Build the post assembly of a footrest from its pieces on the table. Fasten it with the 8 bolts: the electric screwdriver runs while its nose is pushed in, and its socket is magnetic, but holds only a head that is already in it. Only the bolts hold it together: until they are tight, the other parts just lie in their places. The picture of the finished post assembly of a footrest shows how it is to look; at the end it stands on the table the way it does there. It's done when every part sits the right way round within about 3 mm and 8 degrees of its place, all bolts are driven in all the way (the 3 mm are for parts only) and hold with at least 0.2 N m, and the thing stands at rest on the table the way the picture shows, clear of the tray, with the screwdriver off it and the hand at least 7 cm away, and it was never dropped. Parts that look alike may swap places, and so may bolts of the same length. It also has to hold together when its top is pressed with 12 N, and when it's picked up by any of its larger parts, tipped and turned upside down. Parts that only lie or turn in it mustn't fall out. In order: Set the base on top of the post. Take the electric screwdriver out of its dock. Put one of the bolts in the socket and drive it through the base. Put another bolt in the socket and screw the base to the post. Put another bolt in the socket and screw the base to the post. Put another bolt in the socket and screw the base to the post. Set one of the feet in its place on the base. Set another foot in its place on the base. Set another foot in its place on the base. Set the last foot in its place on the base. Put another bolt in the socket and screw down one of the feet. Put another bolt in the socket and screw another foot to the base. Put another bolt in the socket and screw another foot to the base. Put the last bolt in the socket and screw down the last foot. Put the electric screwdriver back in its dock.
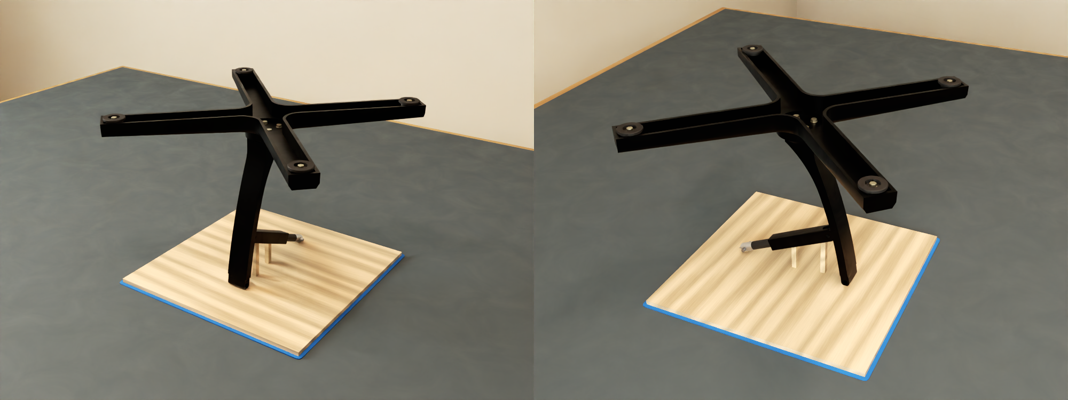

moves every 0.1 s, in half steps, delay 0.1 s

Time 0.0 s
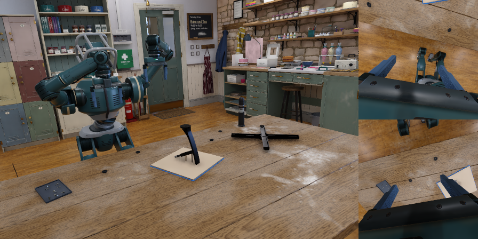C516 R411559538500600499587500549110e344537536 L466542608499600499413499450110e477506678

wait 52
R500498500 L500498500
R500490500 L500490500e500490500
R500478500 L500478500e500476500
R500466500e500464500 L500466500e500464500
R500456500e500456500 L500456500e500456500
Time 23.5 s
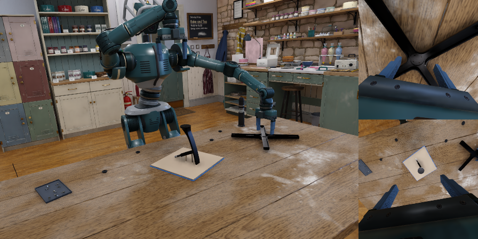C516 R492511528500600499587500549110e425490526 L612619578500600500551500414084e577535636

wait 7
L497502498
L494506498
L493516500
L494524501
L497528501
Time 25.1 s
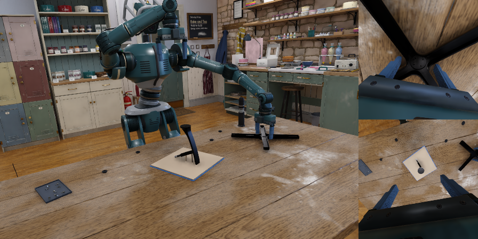C516 R492511528500600499587500549110e425490526 L610626577500600500551500414084e576539634

L500506500
hold
hold
L502500501498500499460
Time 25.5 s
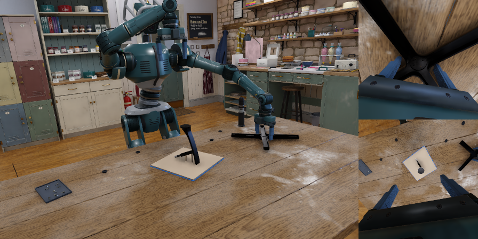C516 R492511528500600499587500549110e425490526 L610627577500600500551500414084e575539634

L502500501498500499460
L502500501500500500460
L498500499500500500460
L500500500500500500490
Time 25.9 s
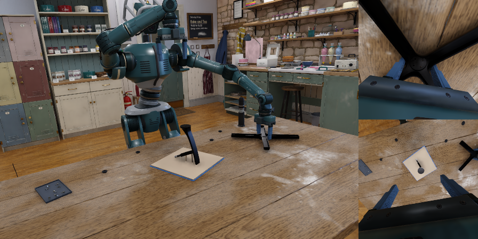C516 R492511528500600499587500549110e425490526 L610627578500600499551499414065e575539634

L500500500500500500490
L500500500500500500490
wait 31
R498500499 L498498499
R489502495500504500500 L495486497
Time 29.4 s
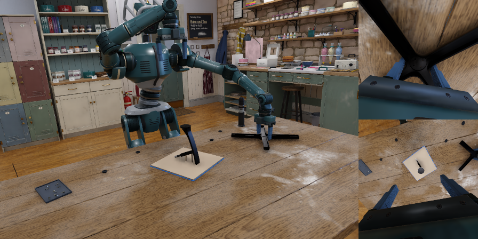C516 R492511528500600499587500549110e425490526 L610627578500600499551499414065e576539634

R475506488500508500500e469492496 L487472494500498500500
R455510477500516500500e445482496 L479448488500496500500e516466516
R440512467500522500500e427478496 L470432484500494500500
R431514460500524500500e418478500 L459426479500494500500
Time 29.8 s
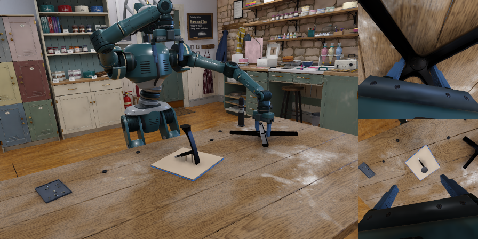C516 R483513524500600499592501540110e414487525 L606618575500600499553499415065e578533638

R427516458500524500500e416480503 L451434476502494501500
R424518458500526500500e417482509 L444442472500494500500
R424518458500526500500e422486512 L438448467499492502500
R424518458500528500500 L433452467499494502500
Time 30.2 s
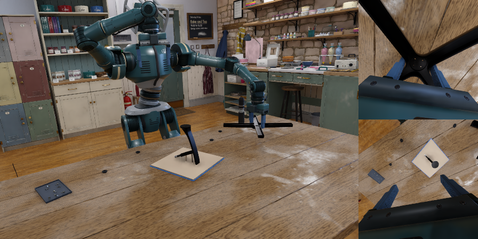C516 R468517515500600499597500522110e397483527 L595606570500600500557500418065e580528639

R427516458500526500500 L432452465500494500500
R429518459500524500500 L432452465500494500500
R435516463500522500500e448512508 L432450465500494500500
R452512475500518500500 L433450467500494500500
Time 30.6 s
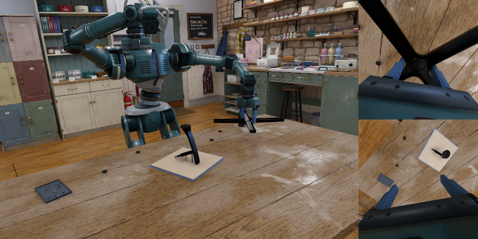C516 R453521507500600499600500504110e385487528 L580596563500600500561500421065e580525635

R470506484500512500500 L434452465500494500500
R486504493 L434452465501494503500
L433452467499494502500
L433452467500494500500
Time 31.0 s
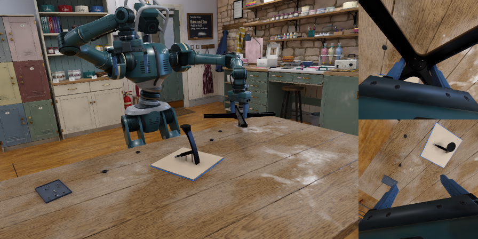C516 R449522505500600499600500499110e381487529 L566586555500600500565500424065e578522629

L435454468500494500500
L432456465500494500500
L430462464500494500500
L428470463500494500500
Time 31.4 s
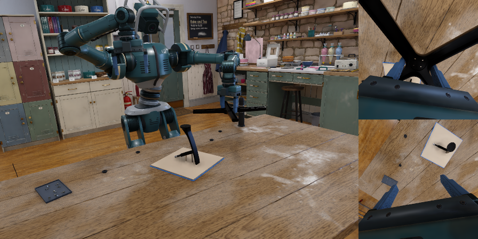C516 R449522505500600499600500499110e381487529 L552577548500600500568500427065e574519619

L427478462500494500500
L424486463500494500500
L421490460499494502500
L421492460499494502500
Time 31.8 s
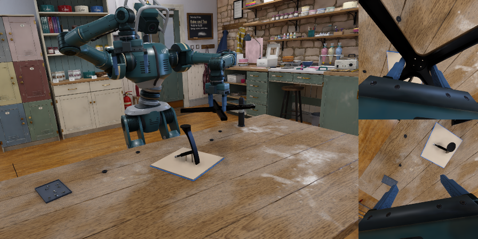C516 R449522505500600499600500499110e381487529 L536574540500600501572500430065e567518608

L423492460500494500500
L423494460500494500500
L423496460498494499500
L422498461498494499500
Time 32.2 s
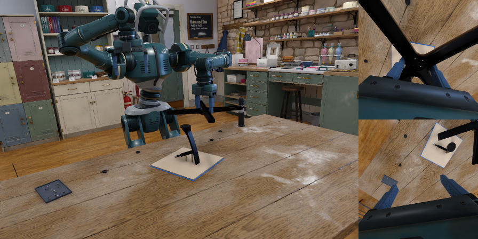C516 R449522505500600499600500499110e381487529 L520573532500600501575500434065e557518597

L430502464500494500500
L446508473
L464514482499498502500
L481512492
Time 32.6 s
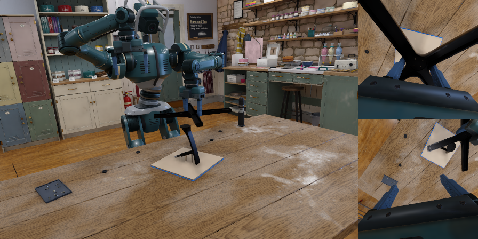C516 R449522505500600499600500499110e381487529 L508575526500600501577501436065e547519590

L494506498
hold
hold
L500498500
L500498500500498500500
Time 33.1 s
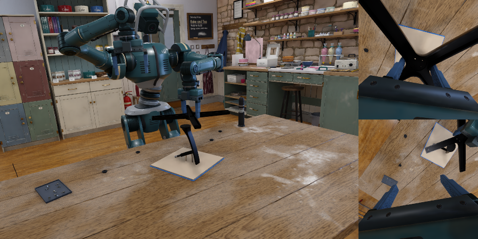C516 R449522505500600499600500499110e381487529 L507576526500600500577500436065e547520590

hold
hold
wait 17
L497500498
L493502493
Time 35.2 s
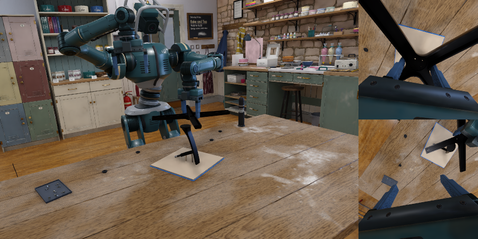C516 R449522505500600499600500499110e381487529 L507576526500600500578500437065e547520589

L487504484
L481506478
L478508475498502499500
L479508474
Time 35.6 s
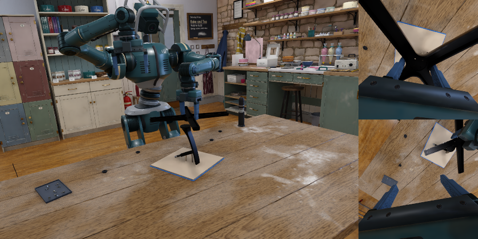C516 R449522505500600499600500499110e381487529 L504578522500600500577501437065e541520586

L481506478
L485506483
L491506489
L495508494
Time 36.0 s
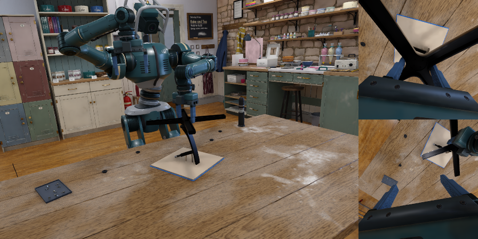C516 R449522505500600499600500499110e381487529 L501580518500600500577500436065e536521584

L498506496
L498504499
L498502499
L500502500
